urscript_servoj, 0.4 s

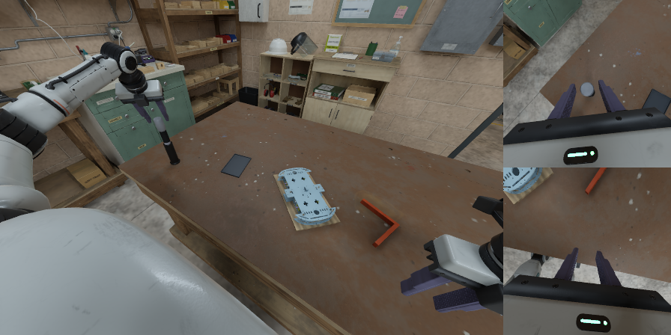R joints 104 51 -107 120 -86 80 62, 386 -205 143, 0 0 -100, 9 -100 0, 44. L joints 66 82 -51 72 65 -81 36, 469 719 237, 31 35 -88, 75 -66 0, 57. Torso joints 343. Base. Head 33 43. Camera 139 45 558, 61 40 -68, 54 -84 0
servoj([1.8114, 0.8905, -1.8729, 2.0999, -1.4961, 1.3994, 1.0891]) # right
rq_move(167) # right
servoj([1.1593, 1.4311, -0.8859, 1.2528, 1.1406, -1.4207, 0.6202]) # left
rq_move(142) # left
set_torso([0.343])
set_base([0.000, 0.000, 0.0000])
set_head([0.5758, 0.7497])

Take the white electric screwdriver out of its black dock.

servoj([1.0593, 1.4337, -0.9227, 1.2344, 1.1700, -1.2884, 0.6482]) # left
set_base([0.000, 0.000, -0.0003])
